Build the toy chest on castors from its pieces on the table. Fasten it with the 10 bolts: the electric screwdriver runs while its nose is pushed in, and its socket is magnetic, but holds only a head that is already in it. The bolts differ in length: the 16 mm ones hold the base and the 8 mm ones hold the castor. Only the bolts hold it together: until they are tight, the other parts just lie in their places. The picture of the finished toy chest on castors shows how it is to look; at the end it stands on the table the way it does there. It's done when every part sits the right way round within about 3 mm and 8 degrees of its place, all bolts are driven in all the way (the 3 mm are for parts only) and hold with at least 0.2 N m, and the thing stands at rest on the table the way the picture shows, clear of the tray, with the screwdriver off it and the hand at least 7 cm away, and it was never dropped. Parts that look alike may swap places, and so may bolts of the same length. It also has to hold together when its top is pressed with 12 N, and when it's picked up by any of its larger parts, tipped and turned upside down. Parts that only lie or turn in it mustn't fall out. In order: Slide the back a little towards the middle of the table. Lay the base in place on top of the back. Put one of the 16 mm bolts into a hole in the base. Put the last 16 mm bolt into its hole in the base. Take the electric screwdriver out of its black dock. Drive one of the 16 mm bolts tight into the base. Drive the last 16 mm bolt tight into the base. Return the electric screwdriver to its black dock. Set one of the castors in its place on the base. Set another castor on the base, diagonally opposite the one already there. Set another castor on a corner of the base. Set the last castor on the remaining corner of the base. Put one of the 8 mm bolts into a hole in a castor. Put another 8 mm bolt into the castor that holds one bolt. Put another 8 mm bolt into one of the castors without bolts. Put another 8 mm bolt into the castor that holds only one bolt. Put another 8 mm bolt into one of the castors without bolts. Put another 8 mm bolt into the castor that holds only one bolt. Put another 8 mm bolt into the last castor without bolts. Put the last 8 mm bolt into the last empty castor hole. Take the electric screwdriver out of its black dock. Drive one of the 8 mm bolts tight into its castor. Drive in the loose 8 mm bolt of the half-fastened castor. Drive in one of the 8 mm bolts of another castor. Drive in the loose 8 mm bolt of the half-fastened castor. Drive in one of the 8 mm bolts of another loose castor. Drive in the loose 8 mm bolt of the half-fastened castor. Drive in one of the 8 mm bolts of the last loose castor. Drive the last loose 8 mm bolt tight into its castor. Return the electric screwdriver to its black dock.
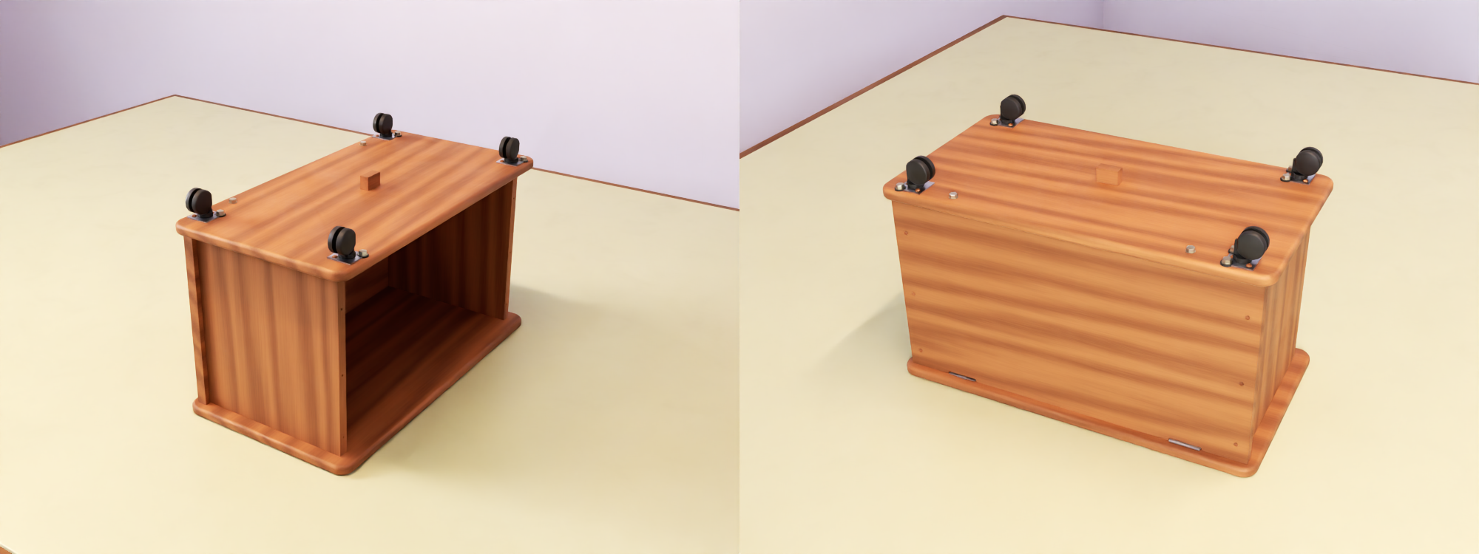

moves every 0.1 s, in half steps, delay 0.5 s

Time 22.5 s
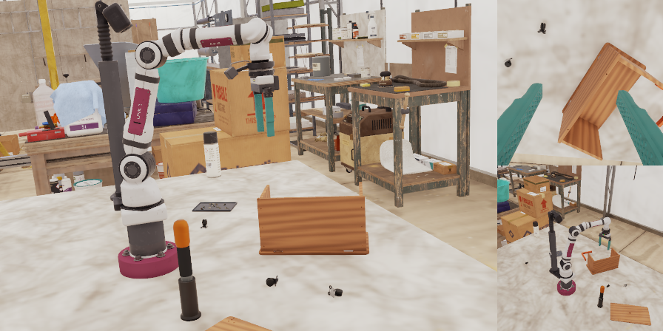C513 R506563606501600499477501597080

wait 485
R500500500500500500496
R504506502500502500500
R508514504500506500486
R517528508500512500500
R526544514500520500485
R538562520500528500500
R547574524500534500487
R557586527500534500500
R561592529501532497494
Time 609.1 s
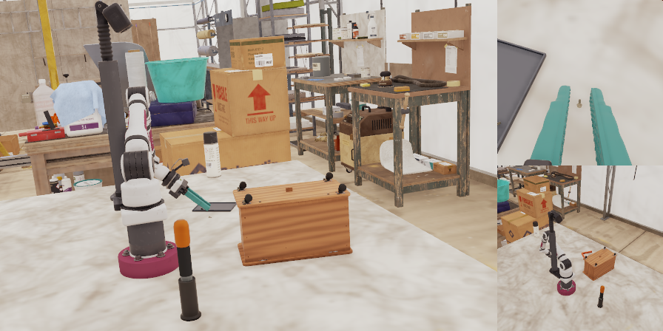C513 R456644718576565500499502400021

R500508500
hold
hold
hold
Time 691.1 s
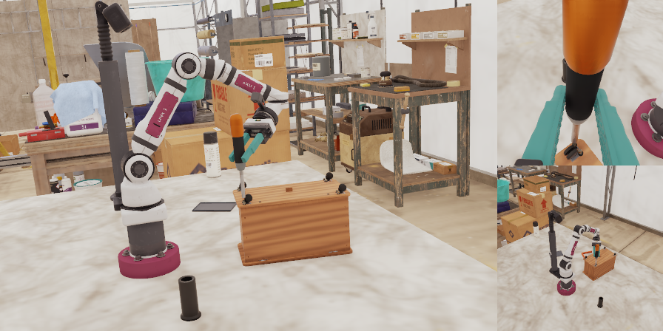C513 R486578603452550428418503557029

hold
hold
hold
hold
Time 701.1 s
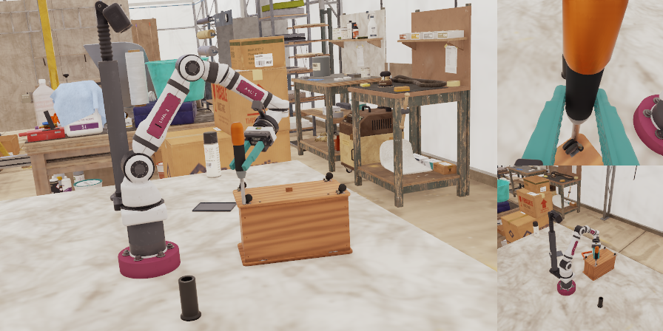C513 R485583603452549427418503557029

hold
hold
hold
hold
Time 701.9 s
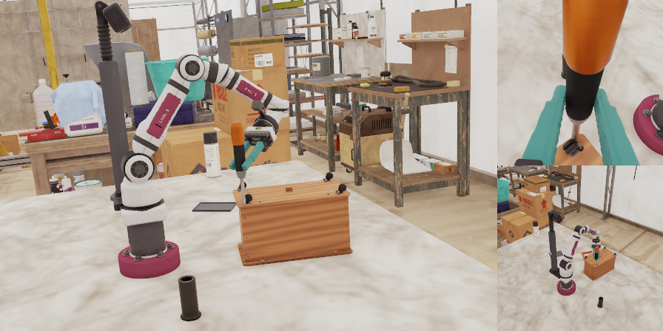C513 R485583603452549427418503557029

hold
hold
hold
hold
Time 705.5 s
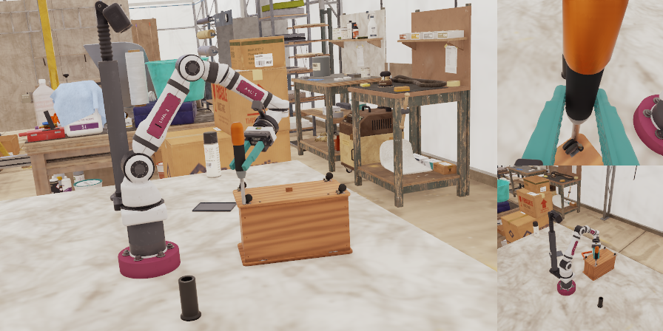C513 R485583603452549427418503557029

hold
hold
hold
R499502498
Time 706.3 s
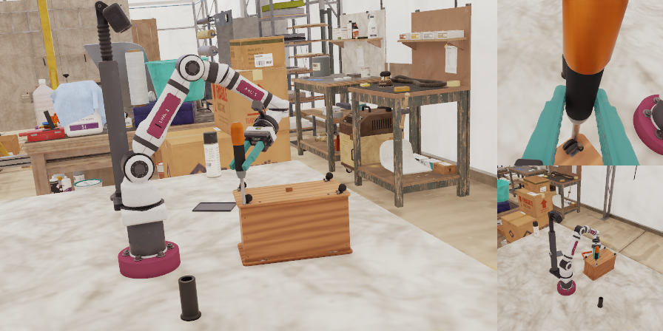C513 R485583603452549427418503557029

R502494499
R500492500
R500488500
R500484500
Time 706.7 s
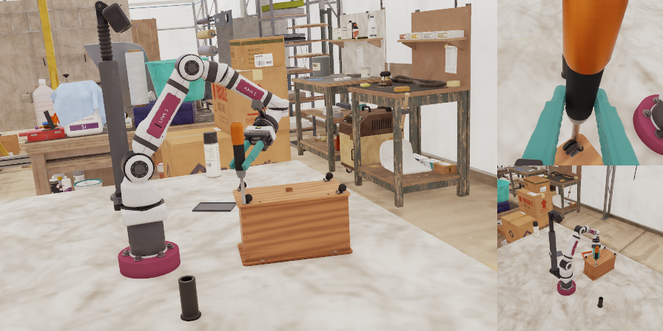C513 R485582603452550428418503557029

R501482502
R498478504
R496476508497500499500
R496478512
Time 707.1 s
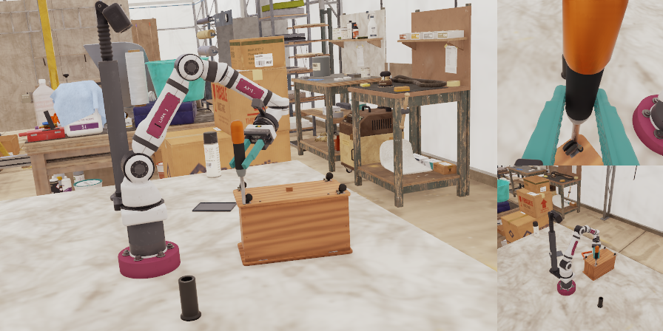C513 R486582603452550428418503557029

R496482515497500499500
R496488515497500499500
R495492511
R497494507
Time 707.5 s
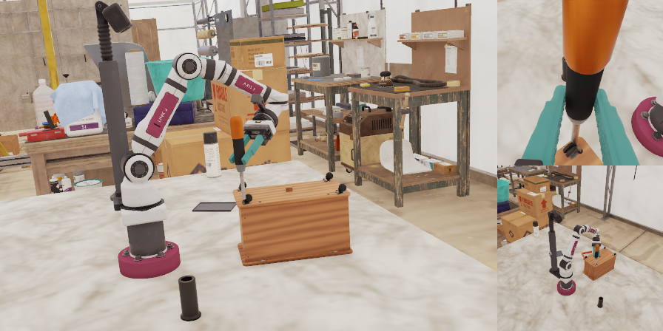C513 R485578604452550428418503557029

hold
hold
hold
hold
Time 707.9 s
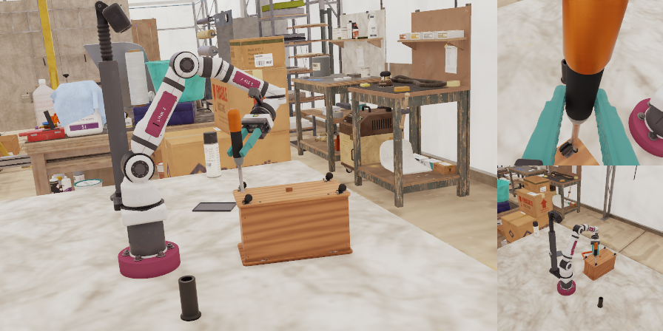C513 R485574606453549427418505557029

hold
hold
hold
hold
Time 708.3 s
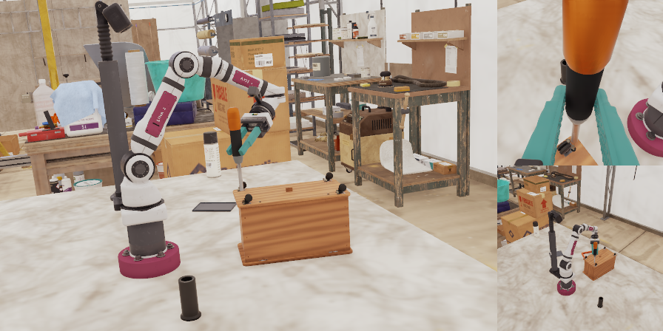C513 R484574607453549427418505556029

hold
hold
hold
hold
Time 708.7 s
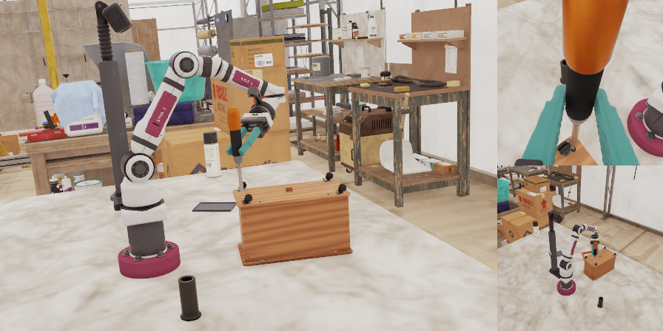C513 R484574607453549427418505557029

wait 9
R498500501
R498504501
R500510500
R500516500
R500520500
R500520500
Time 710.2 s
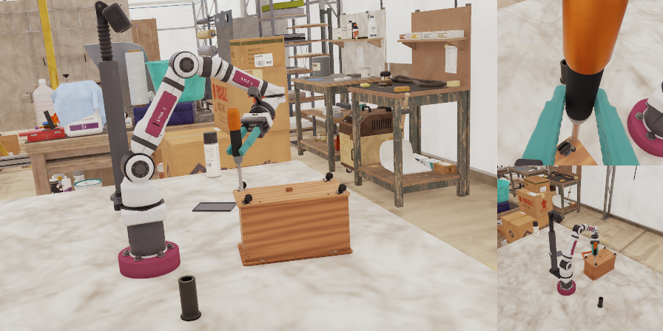C513 R484574607453549427418505557029

R500518500
R499512503
R499506503
hold
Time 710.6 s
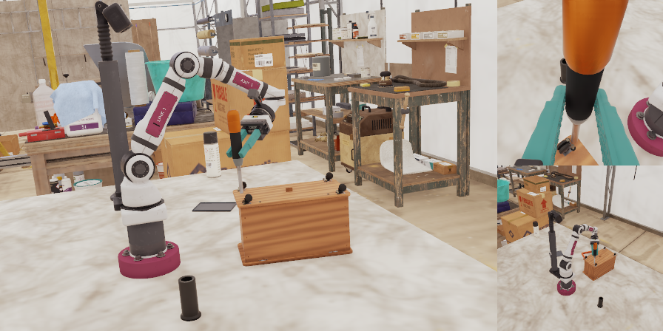C513 R484576607453549427418505557029

R500500500
hold
hold
hold
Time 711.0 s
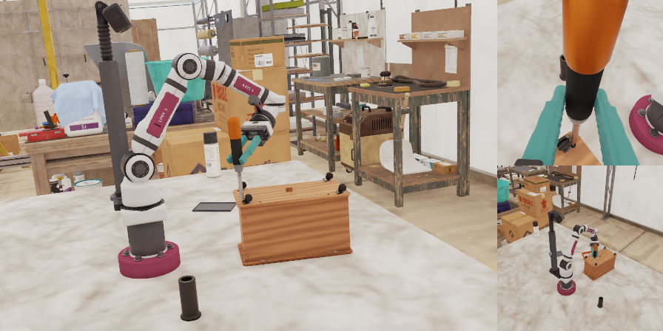C513 R484580607453549427418505556029

hold
hold
hold
R500500500
R500502500
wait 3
R499500503
hold
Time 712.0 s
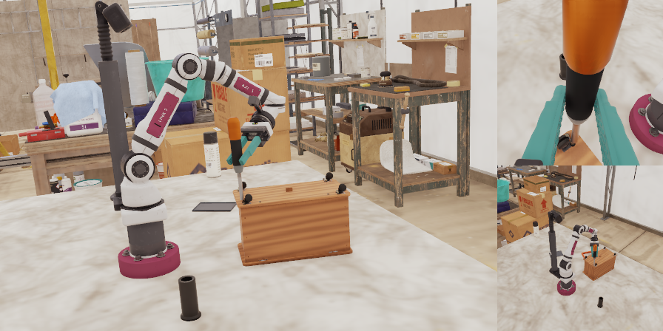C513 R484580607453549427418505556029

R501502502
R501502502
hold
R499500503
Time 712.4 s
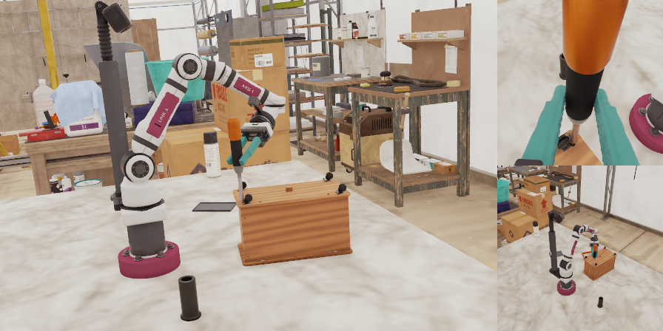C513 R484580607453549427418505556029

R499500503
R499500503
hold
R500498500
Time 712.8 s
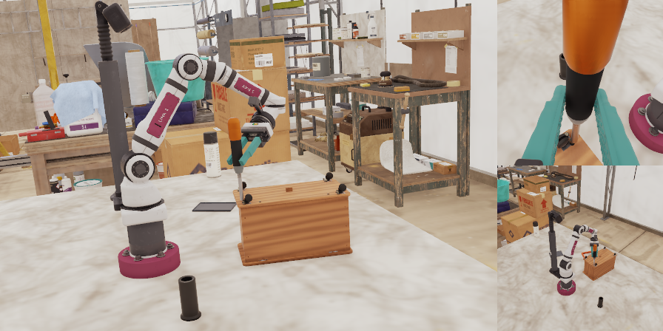C513 R484580608453549427418505556029

R500494500
R500490500
R499486498
R501482497
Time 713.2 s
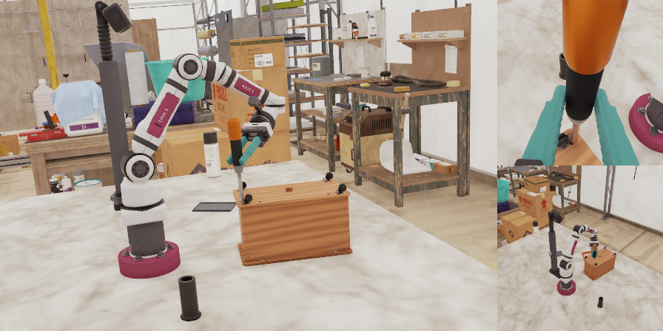C513 R484580608453549426418505556029

R502476496
R502476496
R501480494
R499486496
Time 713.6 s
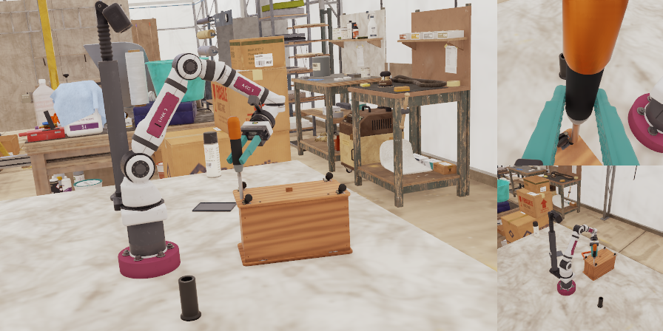C513 R484580608453549427418505556029

hold
hold
hold
hold
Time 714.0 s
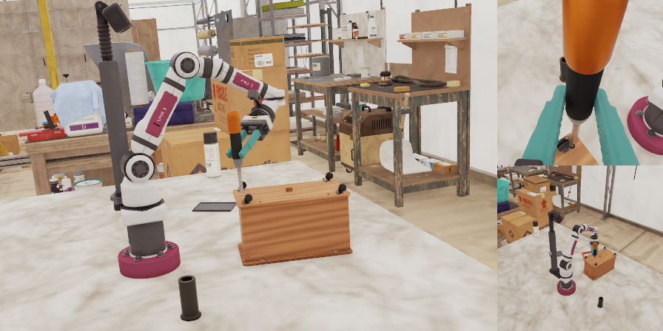C513 R484575608453549427418505557029

hold
hold
hold
hold
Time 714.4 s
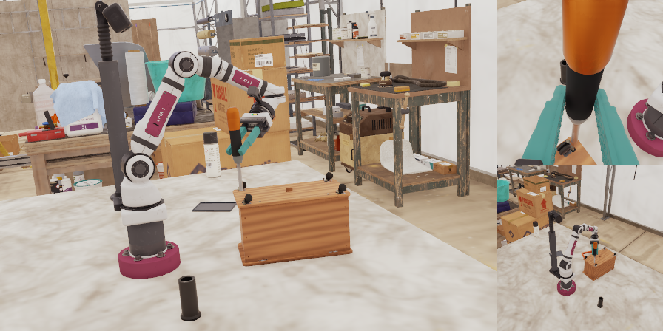C513 R484574607453549427418505557029

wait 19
R501502502
R501508502
R501514502
R500518500
R498520501
R500518500
R501512502
R501508502
hold
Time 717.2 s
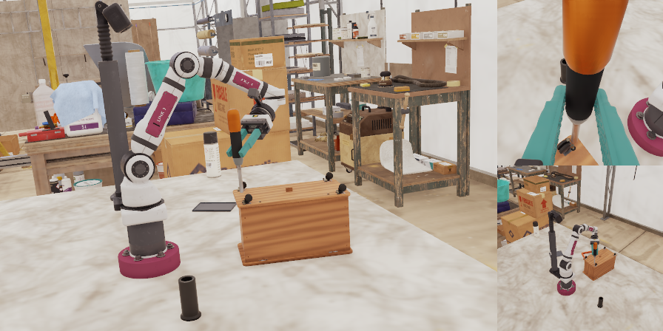C513 R484575607453549427418505556029

hold
hold
hold
hold
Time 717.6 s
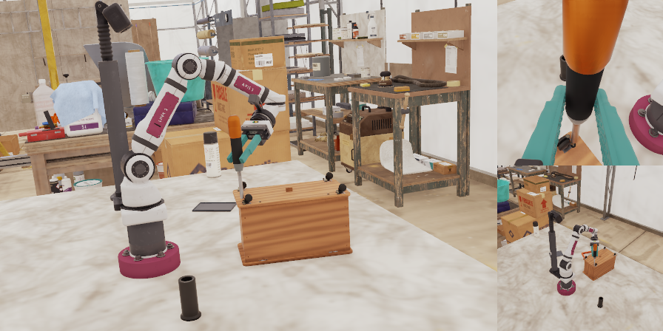C513 R484579607453549427418505557029

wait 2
R500500500
hold
R499502498
R499502498
R500502500
R500502500
hold
R499500503
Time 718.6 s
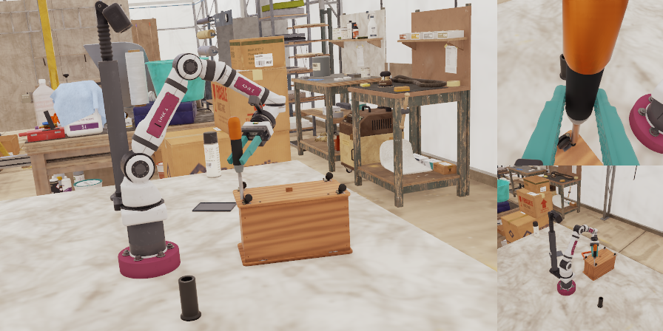C513 R484580607453549427418505556029

hold
R499502503
hold
R499500503
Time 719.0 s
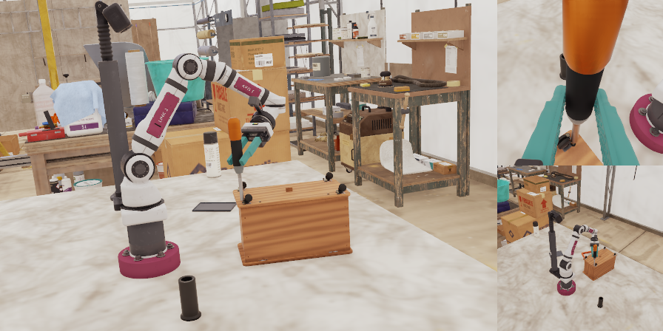C513 R484580607453549427418505556029

R499500503
hold
R499498503
hold
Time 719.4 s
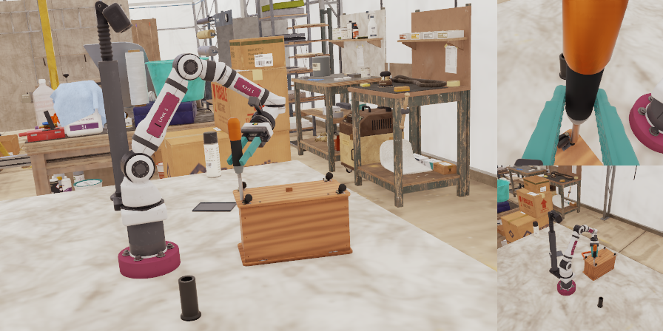C513 R484581608453549427418505556029

R501494502
R501492502
R502488499
R501484497
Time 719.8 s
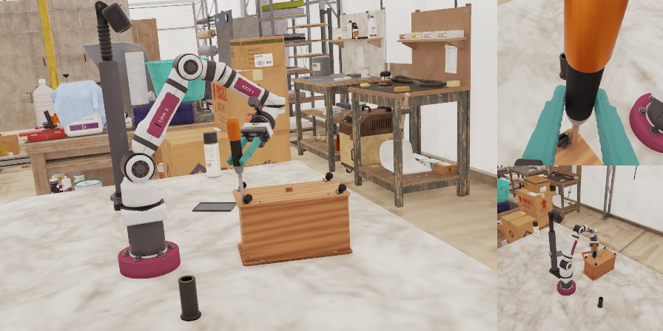C513 R484581608453549426418506556029

R501476497
R501474497
R501478494
R501486494
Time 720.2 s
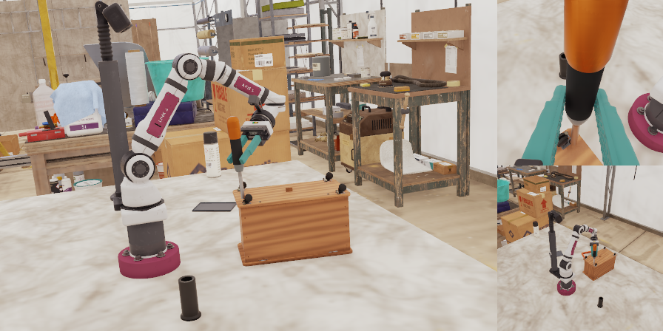C513 R484579609453549427418505557029

R501492497
hold
hold
hold
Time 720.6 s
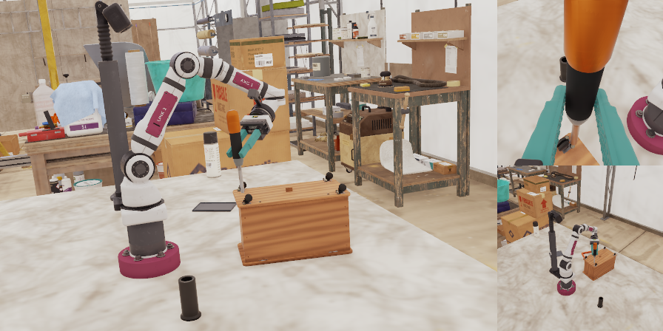C513 R484575608453549427418505556029

hold
hold
hold
hold
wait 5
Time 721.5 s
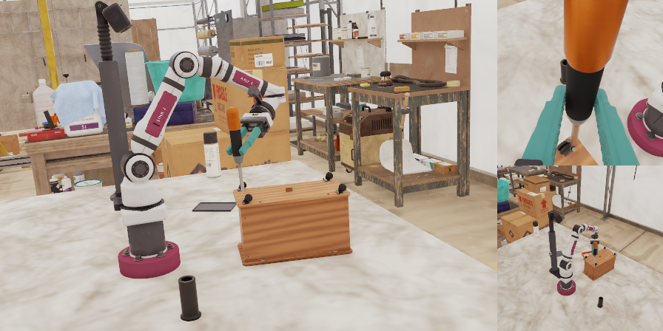C513 R484574607453549427418505557029

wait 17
R498504501
R497508502
R498514504
R497518507
R499520506
R498518504
R498512501
R498506501
hold
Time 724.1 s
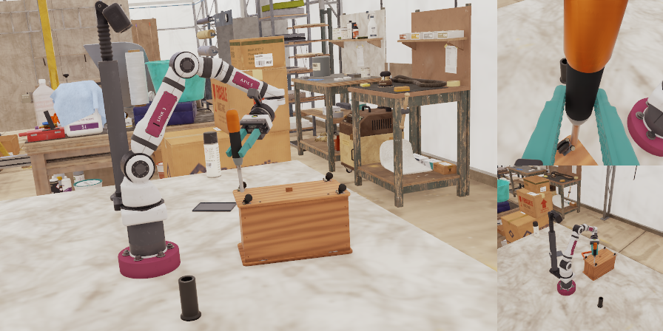C513 R484575608453549427418505556029

R500500500
hold
hold
hold
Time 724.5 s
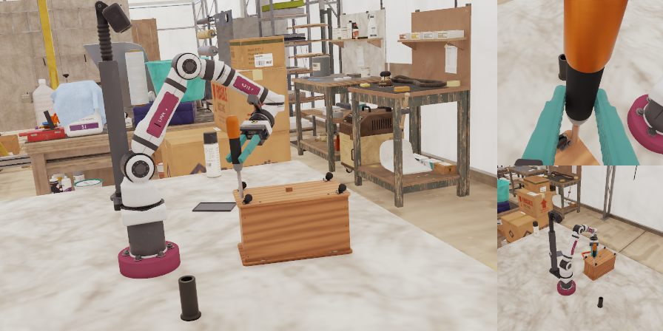C513 R483579608453549427418505556029

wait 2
R500500500
R498502501
hold
R501502502
hold
R502502499
hold
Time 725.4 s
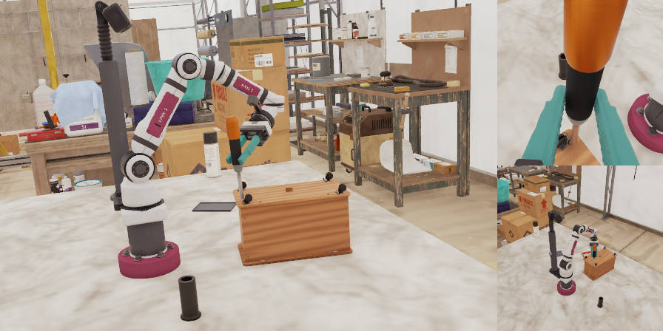C513 R483580608453549427418505556029

hold
hold
R499500498
R501500497
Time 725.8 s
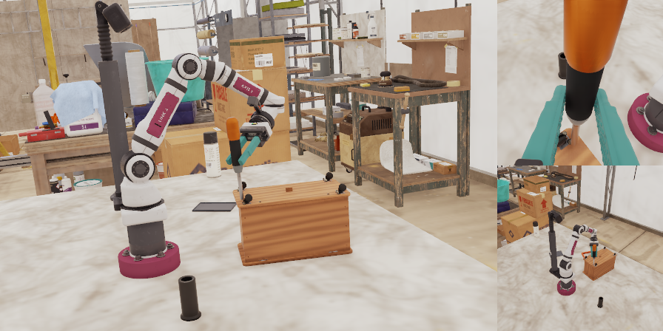C513 R483580609453549427418505557029

R501500497
hold
R499500498
R499498498
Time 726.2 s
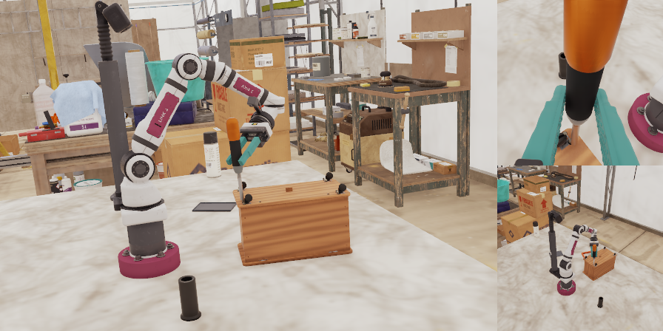C513 R483581608453549427418505556029

R499496498
R500492500
R500490500
R501486502
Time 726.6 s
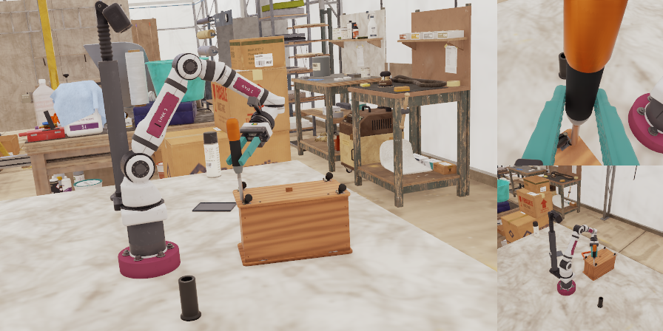C513 R483581608453549427418505556029

R500482500498500501500
R503476498497500502500
R503476498
R502480499498500504500
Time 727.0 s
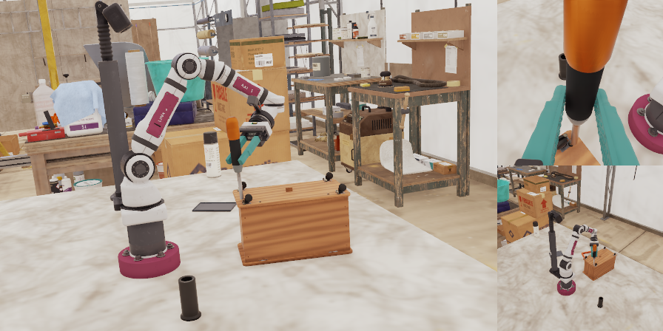C513 R483580608453549427418505556029

R502488499
R500494500498500501500
hold
hold
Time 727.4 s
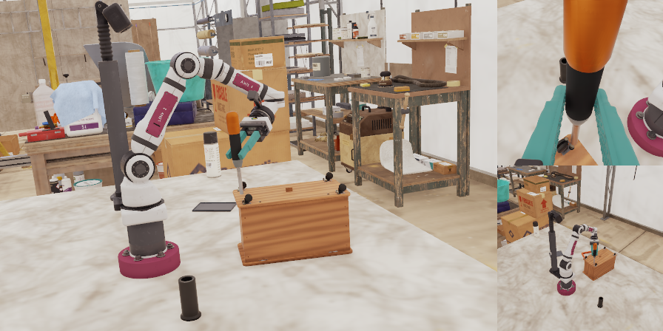C513 R484576608452548426418505556029

hold
hold
hold
hold
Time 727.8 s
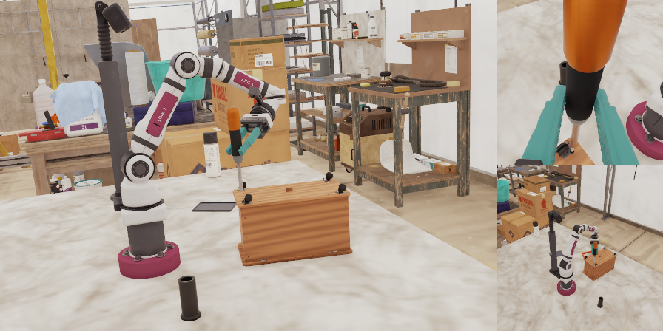C513 R484573607452547426418505556029

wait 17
R500500500
R502504499
R503508501
R503512501
R501516502
R501516502
R502514503
R501512502
R500510500
